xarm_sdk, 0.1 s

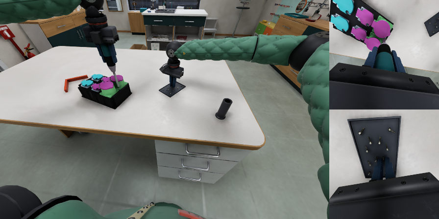R 788 36 15, 0 0 -100, 45 89 0, 8. L 636 311 228, 0 0 -100, 0 -100 0, 36. Base. Camera 142 12 455, 69 8 -72, 12 -99 0
right.set_servo_cartesian([788.5, 36.3, 15.0, -179.8, 0.1, 153.2])
right.set_gripper_position(59)
left.set_servo_cartesian([635.7, 311.4, 228.4, 179.9, 0.2, 0.0])
left.set_gripper_position(277)
base.move(0.0, 0.0, 0.0)

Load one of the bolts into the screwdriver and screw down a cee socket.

right.set_servo_cartesian([788.5, 36.3, 14.4, -179.7, 0.1, 153.2])
right.set_gripper_position(68)
left.set_servo_cartesian([636.2, 308.5, 227.7, 179.9, 0.1, 0.0])
left.set_gripper_position(232)
